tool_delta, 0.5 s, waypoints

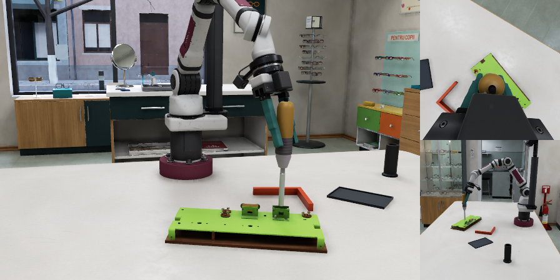R 157 179 870, 24 93 -29, -78 0 -62, 35. Camera 385, 0 20 98, 100 -1 0

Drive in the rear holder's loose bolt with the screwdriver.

R492503514503500492466
